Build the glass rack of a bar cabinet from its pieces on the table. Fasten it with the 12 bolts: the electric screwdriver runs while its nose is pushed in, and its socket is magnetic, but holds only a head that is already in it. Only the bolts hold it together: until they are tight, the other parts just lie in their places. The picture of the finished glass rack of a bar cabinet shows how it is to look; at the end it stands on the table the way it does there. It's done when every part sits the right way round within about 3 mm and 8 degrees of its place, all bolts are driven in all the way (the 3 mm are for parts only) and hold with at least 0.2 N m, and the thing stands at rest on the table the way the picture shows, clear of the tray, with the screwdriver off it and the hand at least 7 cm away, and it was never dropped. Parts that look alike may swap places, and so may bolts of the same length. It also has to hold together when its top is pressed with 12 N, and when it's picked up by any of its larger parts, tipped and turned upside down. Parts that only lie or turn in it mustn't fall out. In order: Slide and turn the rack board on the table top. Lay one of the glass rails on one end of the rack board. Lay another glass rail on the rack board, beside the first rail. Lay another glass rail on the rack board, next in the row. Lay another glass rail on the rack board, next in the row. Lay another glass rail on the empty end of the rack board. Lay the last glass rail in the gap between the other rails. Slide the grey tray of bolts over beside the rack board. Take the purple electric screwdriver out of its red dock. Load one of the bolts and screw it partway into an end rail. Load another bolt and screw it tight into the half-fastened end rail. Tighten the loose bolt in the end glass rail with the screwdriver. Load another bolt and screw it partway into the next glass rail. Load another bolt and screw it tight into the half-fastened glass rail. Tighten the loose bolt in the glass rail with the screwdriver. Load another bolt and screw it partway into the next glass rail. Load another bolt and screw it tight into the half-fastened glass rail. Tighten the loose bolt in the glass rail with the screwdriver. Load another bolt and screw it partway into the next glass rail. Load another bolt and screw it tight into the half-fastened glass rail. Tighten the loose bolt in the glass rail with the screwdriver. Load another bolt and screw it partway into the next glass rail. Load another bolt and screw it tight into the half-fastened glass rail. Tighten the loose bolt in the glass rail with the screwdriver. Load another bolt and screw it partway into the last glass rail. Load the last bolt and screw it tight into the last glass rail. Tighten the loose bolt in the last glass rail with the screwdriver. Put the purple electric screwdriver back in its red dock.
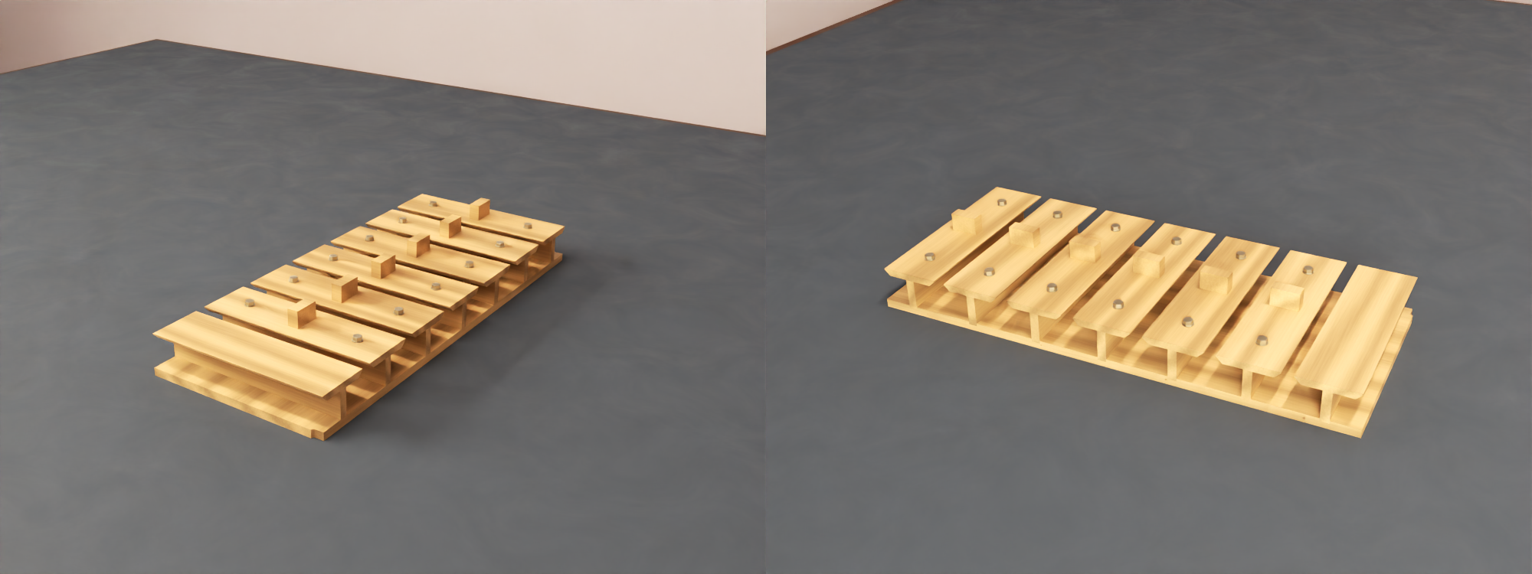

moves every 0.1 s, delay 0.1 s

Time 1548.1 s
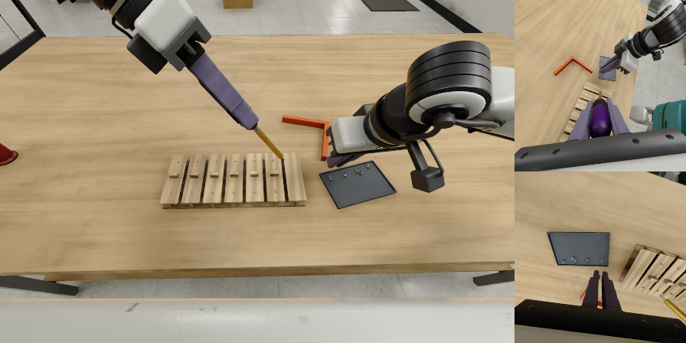C555 R542594321496593537401501488008e616543275 L495557314553585500545471416031e393527288

hold
hold
hold
hold
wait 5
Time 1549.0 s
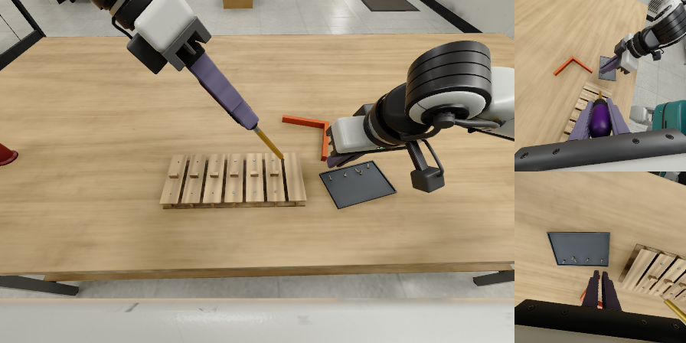C555 R542594321496593537401501488008e616543275 L495557314553585500545471416031e393527288

hold
hold
hold
hold
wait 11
